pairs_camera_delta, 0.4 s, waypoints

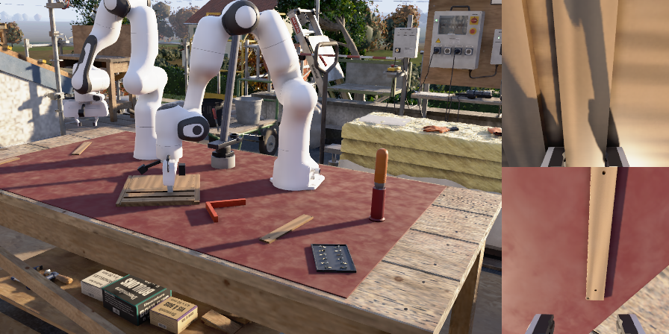R -773 -206 2374, 0 96 28, -99 3 -10, 55. L -279 69 1748, -1 96 27, -10 -27 96, 33. Camera 1341, 1 -96 -28

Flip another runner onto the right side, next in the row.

R: position x=+0 y=+0 z=+0 | L: position x=+0 y=+1 z=+1 rotation rx=+0.1 ry=-0.1 rz=+0.0 grip=+15
